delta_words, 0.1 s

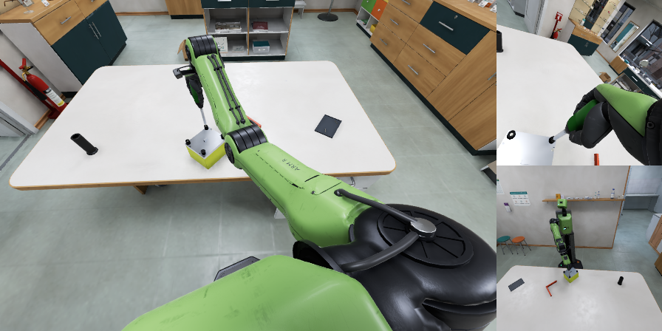R -188 422 595, 1 100 0, -55 1 84, 28, tips 15 24 124, 24 67 125, 6 67 125, -10 43 56. Base. Head -22 56. Camera 1435, 0 83 56, 100 0 0

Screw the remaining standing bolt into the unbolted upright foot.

R down 1 tipaway 0 close 15t504532488i497482494m500486495r500500500 B500500500 E500499
